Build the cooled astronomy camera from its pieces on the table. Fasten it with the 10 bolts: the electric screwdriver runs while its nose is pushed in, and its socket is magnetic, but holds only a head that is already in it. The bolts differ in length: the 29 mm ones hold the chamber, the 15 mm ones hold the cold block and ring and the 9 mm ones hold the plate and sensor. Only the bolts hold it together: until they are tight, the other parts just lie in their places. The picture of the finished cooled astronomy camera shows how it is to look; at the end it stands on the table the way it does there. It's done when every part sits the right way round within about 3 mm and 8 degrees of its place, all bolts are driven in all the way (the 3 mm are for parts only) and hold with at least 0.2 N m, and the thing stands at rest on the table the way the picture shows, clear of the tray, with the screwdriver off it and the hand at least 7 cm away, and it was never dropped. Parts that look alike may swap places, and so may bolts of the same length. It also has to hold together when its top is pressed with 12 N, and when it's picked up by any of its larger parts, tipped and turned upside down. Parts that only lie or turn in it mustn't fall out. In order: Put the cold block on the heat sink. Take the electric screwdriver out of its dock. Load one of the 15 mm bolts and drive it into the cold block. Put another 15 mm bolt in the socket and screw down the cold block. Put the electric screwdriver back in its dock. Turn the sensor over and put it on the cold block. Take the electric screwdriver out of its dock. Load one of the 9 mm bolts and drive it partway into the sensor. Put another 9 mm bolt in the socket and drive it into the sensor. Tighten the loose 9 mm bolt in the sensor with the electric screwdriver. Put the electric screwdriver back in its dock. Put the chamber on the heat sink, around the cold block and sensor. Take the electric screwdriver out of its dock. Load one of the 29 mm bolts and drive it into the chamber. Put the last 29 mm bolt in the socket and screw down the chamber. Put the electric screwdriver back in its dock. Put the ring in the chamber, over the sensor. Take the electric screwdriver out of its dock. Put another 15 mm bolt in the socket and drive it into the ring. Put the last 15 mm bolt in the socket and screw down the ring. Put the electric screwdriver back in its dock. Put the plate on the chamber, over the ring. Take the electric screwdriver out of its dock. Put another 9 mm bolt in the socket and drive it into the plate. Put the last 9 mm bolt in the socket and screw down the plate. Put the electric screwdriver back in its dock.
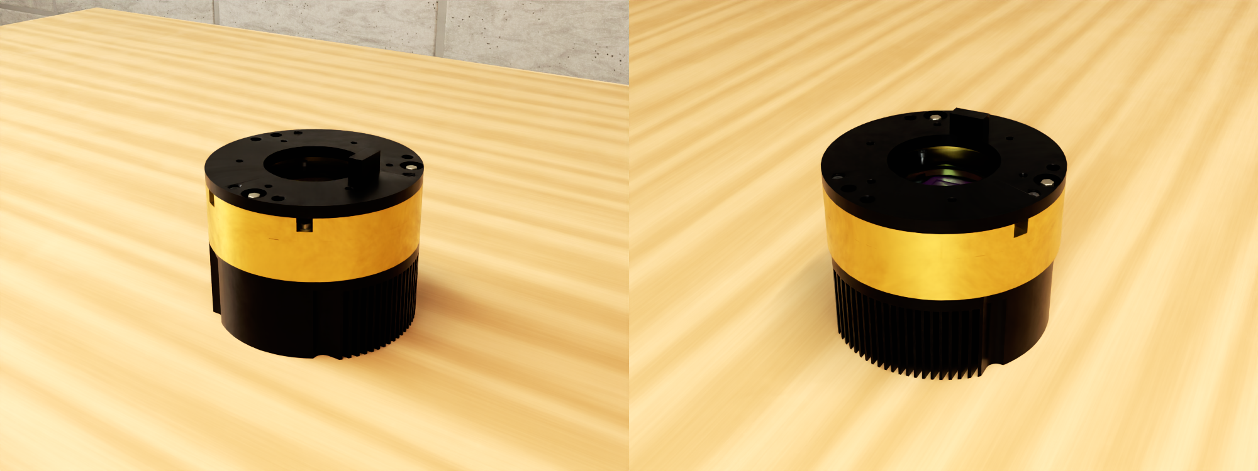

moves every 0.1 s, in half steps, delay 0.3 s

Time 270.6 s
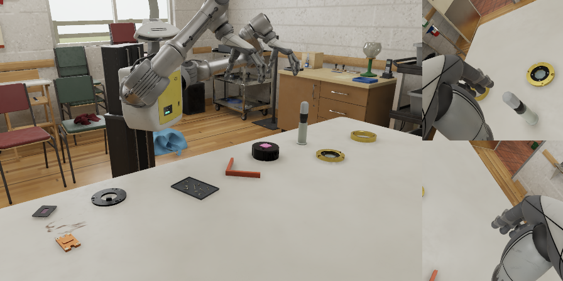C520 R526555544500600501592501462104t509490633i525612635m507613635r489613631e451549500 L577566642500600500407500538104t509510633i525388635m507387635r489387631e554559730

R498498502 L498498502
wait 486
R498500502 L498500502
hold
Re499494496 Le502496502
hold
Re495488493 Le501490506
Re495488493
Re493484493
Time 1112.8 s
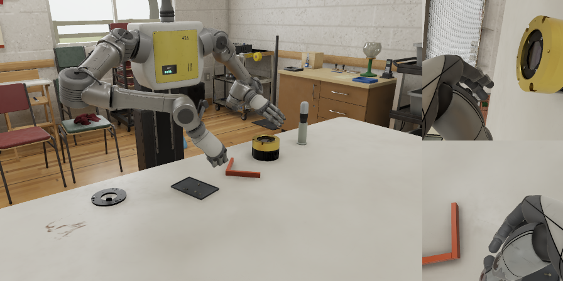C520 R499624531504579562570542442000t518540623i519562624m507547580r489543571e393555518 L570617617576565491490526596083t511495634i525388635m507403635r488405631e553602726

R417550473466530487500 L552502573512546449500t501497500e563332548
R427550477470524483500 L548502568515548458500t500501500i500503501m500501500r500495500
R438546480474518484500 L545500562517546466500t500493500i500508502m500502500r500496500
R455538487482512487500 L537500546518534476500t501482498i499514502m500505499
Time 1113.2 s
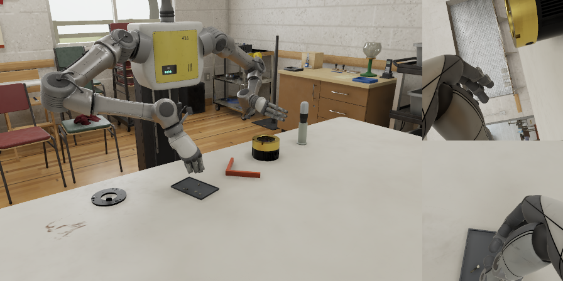C520 R482632524517593534551521416000t518540623i519562624m507547580r489543571e375560524 L580615631591528468526521594076t512491634i525388635m507409635r488409632e558577747

R469528491489508490500 L528498531512522486500t502471495i499518502m500508498
R484518496495504493500 L514498516507512493500t502471494i499518501m500509499r500503500
Lt498514501i501508498m500496501r500504500
hold
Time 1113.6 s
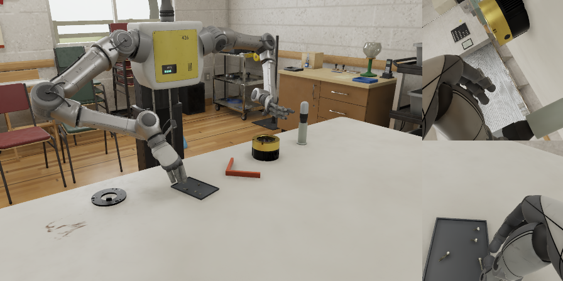C520 R471640520529594516542502409000t518540623i519562624m507547580r489543571e360570536 L588615641582513445556502583057t514479633i524399637m507413635r488406632e571545747

hold
hold
hold
hold
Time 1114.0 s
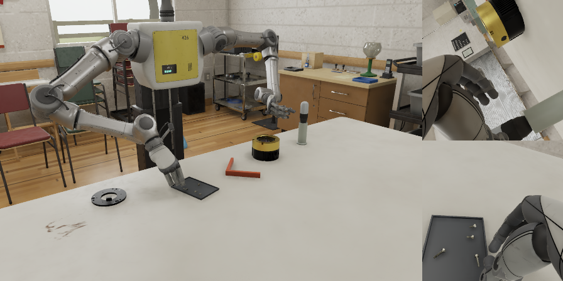C520 R470642519532594514541500409000t518540623i519562624m507547580r489543571e358573538 L589615642580513442559500581056t513483634i525411635m507411635r488409632e573540746

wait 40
L502498500
L507498495
L514498490498498498500
L521498485
R498498502 L527498482498500498500
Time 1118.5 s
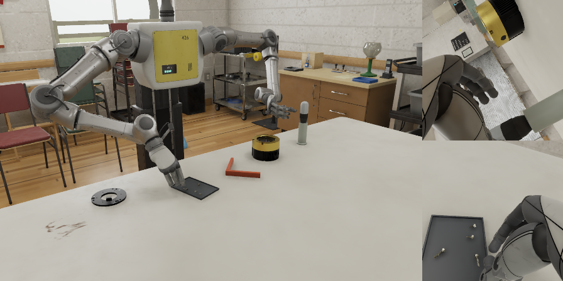C520 R470642519532594514541500409000t518540623i519562624m507547580r489543571e358573538 L590615642581513442558500581061t512488634i525410635m507410635r488409632e573540746

L531498481
L531500481500500498500
L529498480
L525498482t501496500i500504500m500503500r500503500
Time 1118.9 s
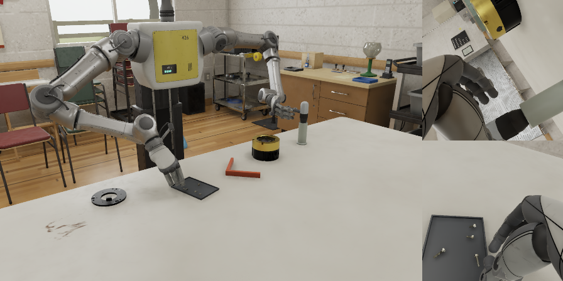C520 R470642519531594514541500409000t518540623i519562624m507547580r489543571e358573538 L596615638581511442558500581061t512488634i525410635m507410635r488409632e574543744

L518498487t501494500i500505500m500505500r500505500
L511498494i500505500m500505500
L504498499t501495500i500505500m500505500r500505500
L500498500i500505500m500505500r500505500
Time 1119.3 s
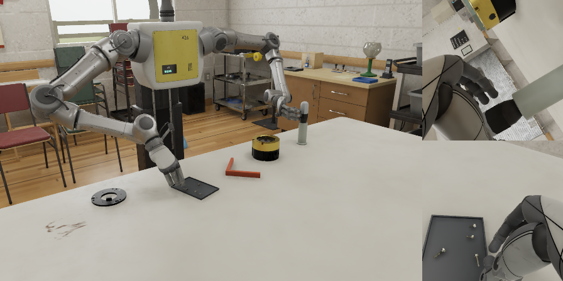C520 R470642519531594514541500409000t518540623i519562624m507547580r489543571e358573538 L602615634581510443558499582056t513485634i525413635m507413635r488412632e576545742

Lt500497500i500505500m500505500r500506500
Lt500497500i500505500m500505500r500506500
Lt500497500i500504500m500505500r500506500
Lt500497500i500504500m500505500r500506500
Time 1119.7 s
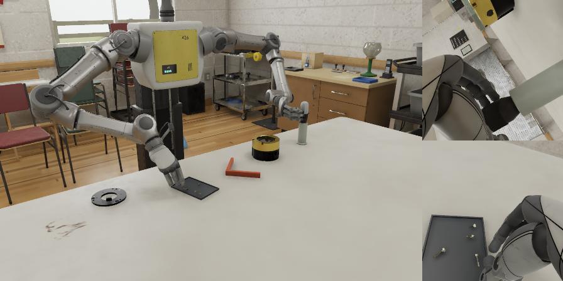C520 R470642520531594514541500409000t518540623i519562624m507547580r489543571e358573538 L603615633581511443558499582046t513481634i525419635m507418635r489417632e576545742

Lt500497500i500504500m500505500r500506500
Lt501497500i500504500m500505500r500506500
Lt500497501i500499500m500500499r500506499
Lt501497501i500499500m500499500r500506499
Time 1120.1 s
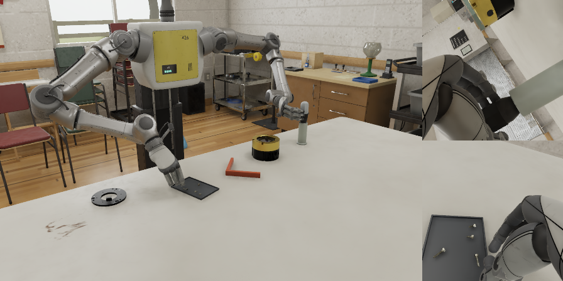C520 R470642519531594514541500409000t518540623i519562624m507547580r489543571e358573538 L603615633581511443558499582037t514477634i525424635m507425636r489425632e576545742

Lt501496500r500501500
Lt501494500
Lt501494499i500502500m500501500r500501499
Lt501483495i499509498m500505498r500503499
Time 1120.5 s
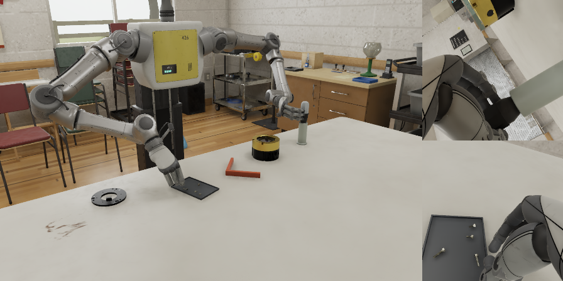C520 R470642519532594514541500409000t518540623i519562624m507547580r489543571e358573538 L603615633581510443558499582033t514474635i525424635m507425635r488429632e576545742

Lt503473491i498515496m500508497r500505498
Lt503469489i498516495m500509497
Lt503469489i498516495r500506498
Lt503470489
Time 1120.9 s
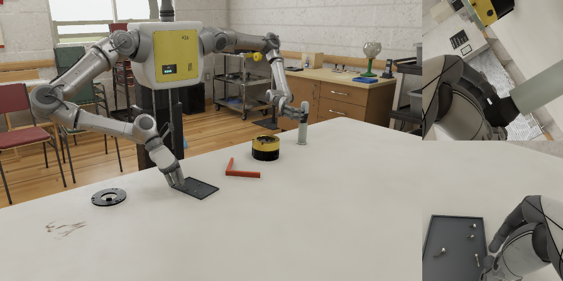C520 R470642520531594514541500409000t518540623i519562624m507547580r489543571e358573538 L603615633581510443558499582029t515471634i525426635m507426635r488428632e576545742

Lt503470489
Lt503470489r501505499
Lt503470489
Lt503470489
Lt503470489
Lt502470489
Lt502470489
Lt502470489
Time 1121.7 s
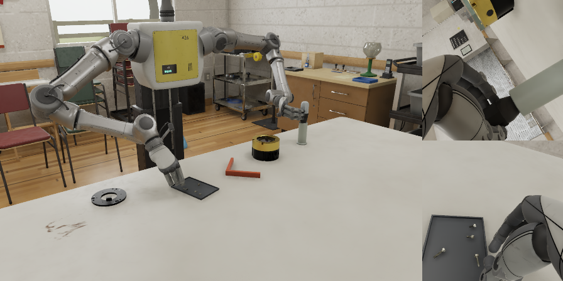C520 R470642519531594514541500409000t518540623i519562624m507547580r489543571e358573538 L603615633581510443558499582028t515470634i524426635m507427635r489428632e576545742

Lt502470489
Lt502470489i499515496
Lt502470489
Lt502470489r500506498
Lt502470489
Lt502470489
Lt502470489r500505499
Lt502470489
Lt502470489
Lt502470489r500506498
R500500502500504500500t500498500i500502500 Lt502470489
R504504503500510500500 Lt502470489
R507512505500518500500 Lt502470489
R511518508500524500500 Lt502470489r500505499
R511520508500522500500 Lt502470489
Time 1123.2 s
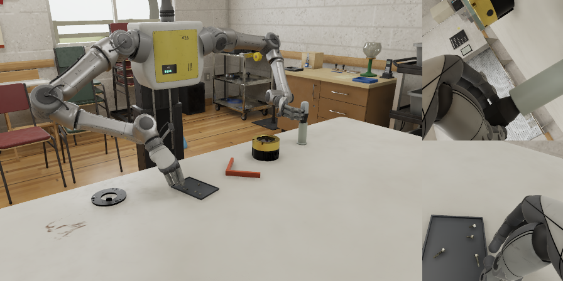C520 R471642520532594514539500408000t518539623i519563624m507547580r489543571e358574539 L603615633581510443558499582028t515471634i525426635m507427635r489429631e576545742

R507518505500512500500e519526505 Lt502470489
R502516502500506500500 Lt502470489
R498510502 Lt502470489r500506498
R498506502 Lt502470489
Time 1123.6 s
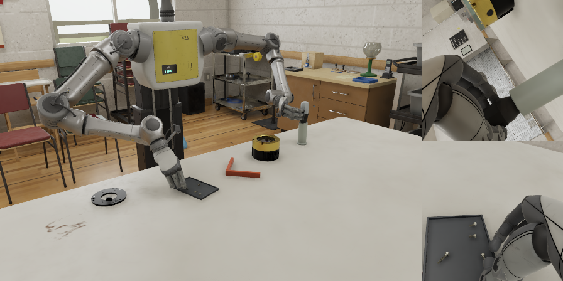C520 R473646521533594509525501403001t518538623i519564624m507547580r489543571e362582541 L603615633581510443558499582028t515470634i525426635m507427635r489428632e576545742

Lt502470489
Lt502470489
Lt502470489
Ri499501501 Lt501470489
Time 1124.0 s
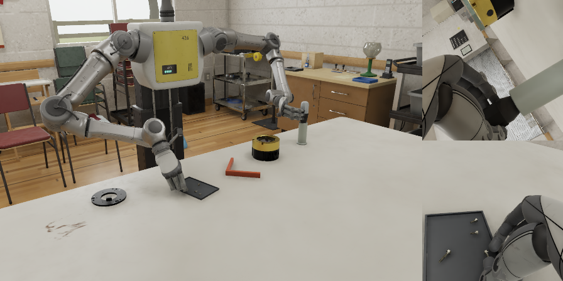C520 R473647521534594508524500403001t518538623i519563623m507547580r489543571e363583542 L603615633581510443558499582028t515470634i525426635m507427635r488429631e576545742

Lt501470489
Lt501470489
Lt501470489
R498502502 Lt501470489
Lt501470489
R498500502t500502500 Lt501470489r500505499
Rt501505500i500496501 Lt501470489
Rt501506499 Lt501470489
Rt501506500i501495500 Lt501470490i499515496
Rt501505500i501494499 Lt501470490r500506498
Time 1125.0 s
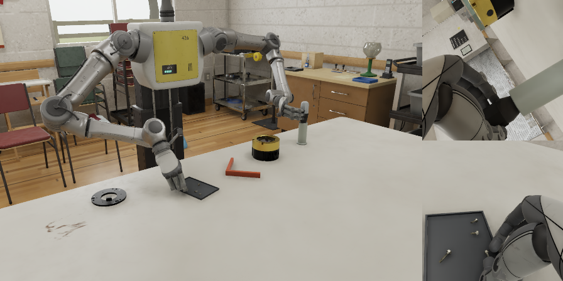C520 R473647521533594508524500403001t518539623i519564624m507547580r489543571e363583542 L603615633581510443558499582028t515470634i525426635m507427635r488429631e576545742

R498500500t500503499i501496498 Lt501470489
Rt501506498i501493497m500500497r500501498 Lt501470489
R498502500t501509496i502491495r500500497 Lt501470489
Rt501509497m500500496r500500497 Lt501470489
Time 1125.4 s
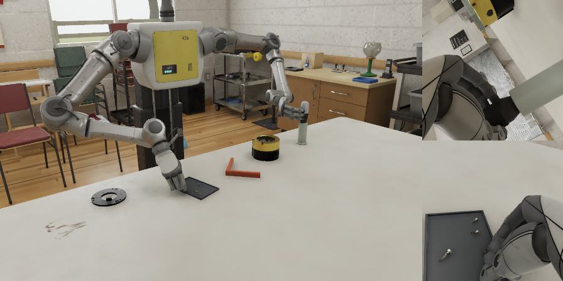C520 R473648521533594509524501403000t519545623i519559624m507547580r489543571e363583542 L603615633581510443558499582028t515471634i525426635m507427635r488428632e576545742

R498502502t501508497m500500497r500500497 Lt501470489
Rt501508496m500500497r500500497 Lt501470489
Rt501508496i500492496m500500497r500500497 Lt501470489
Rt501508496m500500497r500500497 Lt501470489
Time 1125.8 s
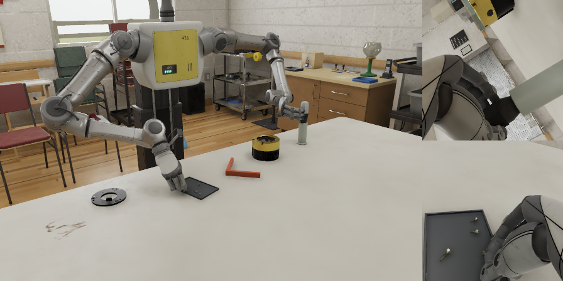C520 R473648521533594509524501403000t519546623i521557623m507547576r489543568e363584542 L603615633581510443558499582028t515471634i525426635m507427635r488429631e576545742

Rm500500497r500501497 Lt501470489
Rt501508497m500500497r500501497 Lt501470489
Rm500500497r500501497e495608598 Lt500470489
Rm500500497r500501498 Lt500470489m499508498
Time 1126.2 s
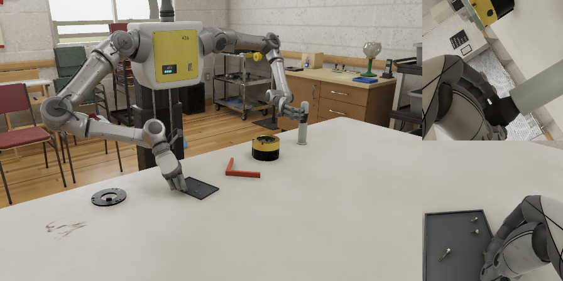C520 R473648521533594509524501403000t519545622i520557623m507547573r489544565e363584542 L603615633581510443558499582028t515471634i525426635m507427635r488429631e576545742

Rt501508496m500501498 Lt500470489
Rt501508496r500502499 Lt500470489
Rt501508496m500501499 Lt500471489r501505498
R498498500m500501499 Lt500470489m500508497
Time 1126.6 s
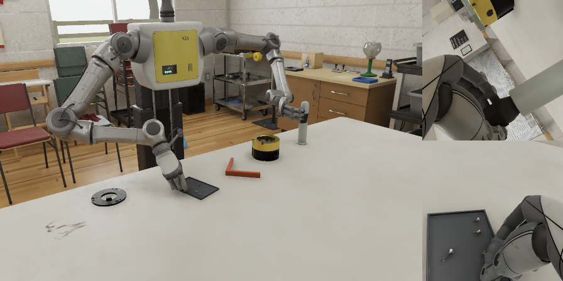C520 R473648521533594510524502403000t519545623i520557623m507547569r489545561e362597554 L603615634581511443558499582028t515470634i525426635m507427635r488429631e576544742

R498492500t501509497 Lt500470489
R498482500t501509497 Lt500470489r500505499
R498476502t501509496 Lt500470489
R498478502t501508496 Lt500470489
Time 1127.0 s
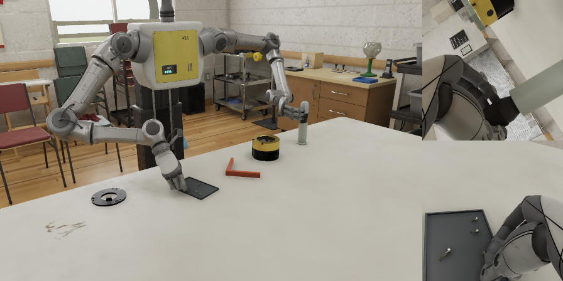C520 R473648521533594509524501403000t519545623i520556623m507549568r489547560e362597554 L603615634581510443558499582027t515470634i525426635m506427635r489428631e576545742

R500482500t501508496 Lt500471489
Rt501508496 Lt500471489
R498496500t501508496 Lt500471489
Rt501508496 Lt500471489
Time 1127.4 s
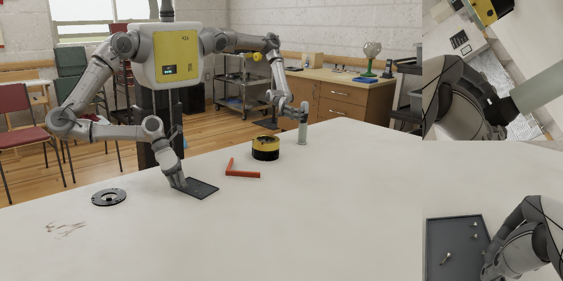C520 R473644521533594509524501403000t519545623i519557624m507549567r489547560e362595553 L603615634581510443558499582027t515470634i525426635m506427635r489428631e576545742

Rt501508496 Lt500471489
Rt501508496 Lt500471489
Rt501508496 Lt500471489
Rt501508496 Lt500471489
Rt501508496 Lt500471489
Rt501508496 Lt500471490
Rt501509496 Lt499471490
Rt501509496 Lt499471490
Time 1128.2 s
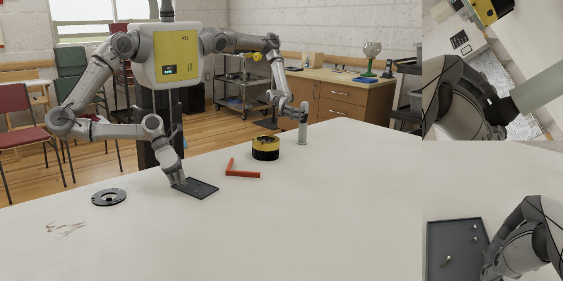C520 R473643521533594509524501403000t519545623i519557624m507549567r489547560e362595553 L603615633581510443558499582028t515470634i525426635m506427635r489428631e576545742

Rt501509496 Lt499471489
Rt501508496 Lt499471489
Rt500508496 Lt499471489
Rt500509496 Lt499471490
Rt500509496 Lt499471490
Rt500509496 Lt499471490
Rt500509496 Lt499471490
Rt500509496 Lt499471490
Rt500509496 Lt499471490
Rt500509496 Lt499471489
Rt500509496 Lt499471489
Rt500509496 Lt499471490
Rt500509496 Lt499471490
Rt500509496 Lt499471490i499516495
R498494500t500509496 L498496500t499471490
R500490500t500509496 L496490497t499471490
R502482498504496503500t500509496 L496478497t499471490
R505476497507492507500t500509496 L496462497t499470490i498515496
R507472493513488510500t500509496 L494446499t499470490
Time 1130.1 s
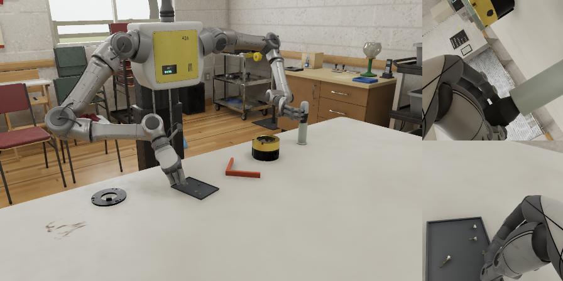C520 R473643521533594509524501403000t519545623i519557624m507549567r489547560e362595553 L603615633581511443558499582027t515471634i526427635m506427635r489428631e576545742

R511472492518484513500t500509496 L494432499t499470490
R516470488522480512500t500509496 L496420499t499471489
R516470486524478512500t500509496e530438440 L498414500t499471489i498515495
R516468486527478510500t500509496 L497412493498498500500t499471489
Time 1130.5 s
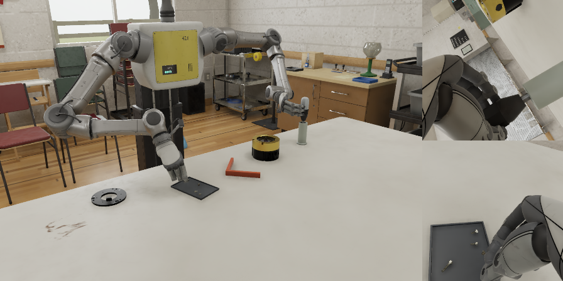C520 R475638520527595517530509405000t519545623i519557624m507549567r489547560e365588544 L602606633581511443558499582027t515471634i526427635m507427635r489428631e578533741

R516468486527476506500t500509496i501493497 L495416483494496499500t499471489
R514470486528476500500t500509496 L491418466490494498500t499471490
R514470486527478496500t500509496 L489424452486490500500t499471490
R516468486526478490500t500509495 L485428439482486501500t499471490
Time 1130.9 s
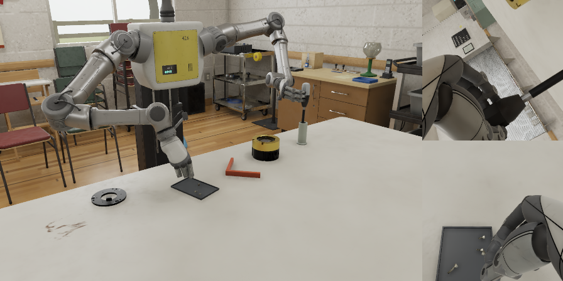C520 R478632519515591538543528414000t519546623i519557624m507549567r489547560e371576533 L602589632582511443557500582027t515471634i526427635m507427635r489428631e580511732

R516468486526478486500t500509495 L480430430480484501500t499471490
R514468488525480482500t500509495 L473432423477484503500t499471490e506672525
R514472488523484479500t500509496 L466436416475484504500t499471490
R512474488520486475500t500509496 L459442411475486506500t499471490
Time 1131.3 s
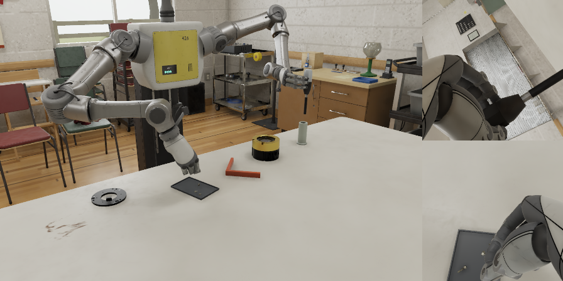C520 R482626517511581557558542430000t519545623i519556624m507549567r489547560e375569528 L601573621586507450550509586027t515471634i526427635m507427635r489428631e580520735

R512476490518486472500t500509496 L457450410476488509500t499471490e528666397
R512472490517488468500t500509495 L451452409476488509500t499471490
R510472489515492466500t500509495 L447456409476488510500t499471490e514636346
R510472489513494466500t500509495 L443460412476492512500t499471490
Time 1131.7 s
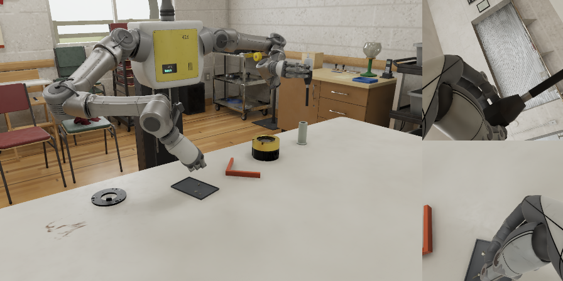C520 R485620515514570570571542444000t519546623i519556624m507549567r489547560e377568527 L596562606591503460539523589027t515471634i526427635m507427635r489428631e583549731

R509476493511496465500t500509496 L438468418476494514500t499471490
R509480495509498467500t500509496 L435476421477496515500t499471490e472584344
R507482495509498471500t500509496 L433484423477498515500t499471490
R507486497505498479500t500509496 L428492426479500515500t499471490e453556369
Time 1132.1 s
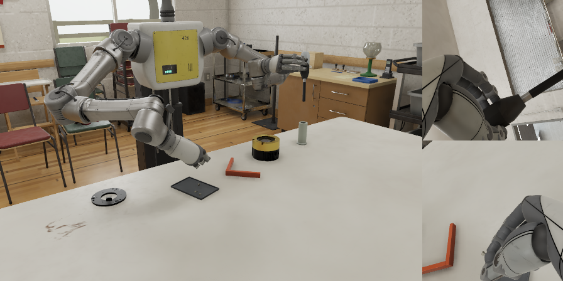C520 R489613513525556579585527454000t519546623i519556624m507549567r489547560e378574529 L585553585595505468527543586027t515471634i526427635m507427635r489428631e584583692

R504488499504500484500t500508496 L426502430481502515500t499471490
R502492502t500508496 L425510436481506515500t499471490e444540406
R499496504501502496500t500509496 L422518441483510516500t499471490
Rt500509496 L421528449486512512500t499471490e448532445
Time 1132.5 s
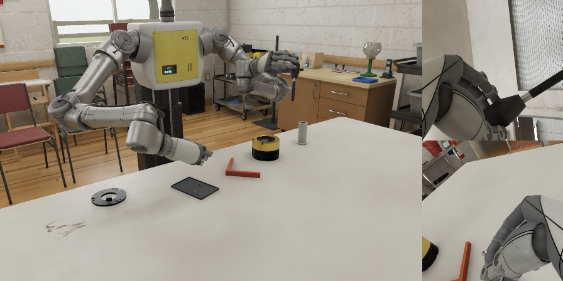C520 R491609511534547582589513456000t519546623i520556624m507549567r489547560e379580532 L571551569594511469519558579027t515471634i526427635m507427635r489428631e574596663

R500498502500500500500t500509496 L420536455488514510500t499471490r500505498
Rt500508496 L421542463488516510500t499471490e453528475
Rt500508496 L420550467489516508500t499471490
Rt499508496 L421556474491518507500t499471490r500504499e463524492
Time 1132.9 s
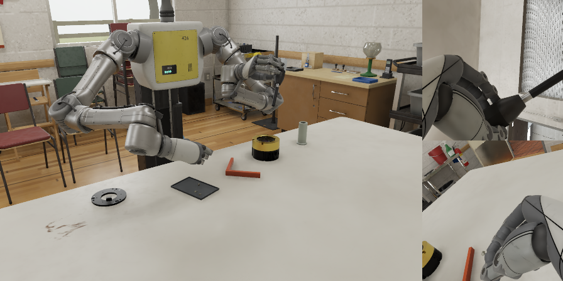C520 R491609511536545582589510455000t519546623i520556624m507549567r489547560e378580532 L556556557591516463517568571027t515471634i526427635m507428635r489429631e565602652

Rt499509496 L420560478493518505500t499471490
Rt499509496 L424560482493518503500t499470490
Rt499509496 L424562484494518501500t499470490e473516502
Rt499508496 L429560489494518501500t499471490
